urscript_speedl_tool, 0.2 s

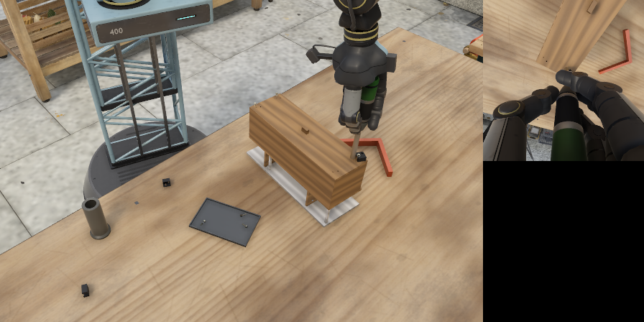R 239 596 722, 14 99 -8, 45 0 89, 24, tips 0 -19 176, 30 -3 174, 0 28 178, -30 1 177. Base. Camera 1638, 0 71 71, 100 0 0

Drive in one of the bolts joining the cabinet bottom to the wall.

speedl(in_tool([-0.008, 0.002, 0.000, 0.00, 0.00, 0.00]), a=5)
rq_move(240)
set_thumb([0.000, 0.000, 0.000])
set_index([0.000, 0.000, 0.000])
set_middle([0.000, 0.000, 0.000])
set_ring([0.000, 0.000, 0.000])
set_base([0.000, 0.000, 0.00])
